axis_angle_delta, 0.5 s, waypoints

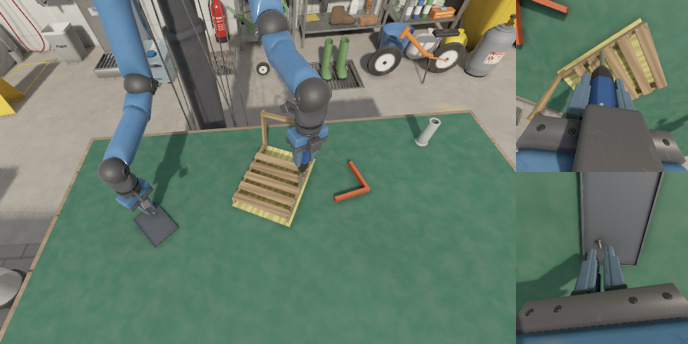R 423 -444 41, 0 0 -100, 47 -88 0, 11. L 660 30 223, -1 0 -100, -13 -99 0, 34. Base. Camera 994 -290 802, -52 26 -81, 53 85 -6

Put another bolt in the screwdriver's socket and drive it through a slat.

right position: -0.2 0.1 -1.1; rotation: 0.02 -0.42 0.91 0.1; gripper: 1.4
left position: 0.0 0.0 0.1; rotation: 0.06 -0.99 0.14 0.1; gripper: 2.3
base: 0.0 0.0 0.0
